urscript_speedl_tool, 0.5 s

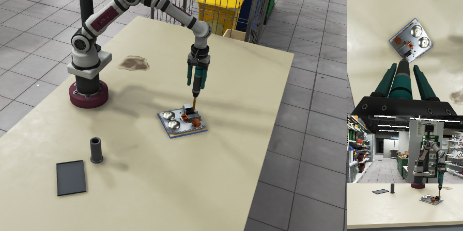R 153 891 1273, 1 100 -1, -93 1 37, 47. Camera 1820, 4 64 77, 100 -7 0

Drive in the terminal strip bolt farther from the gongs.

speedl(in_tool([0.000, 0.000, 0.000, 0.00, 0.00, 0.00]), a=5)
rq_move(92)
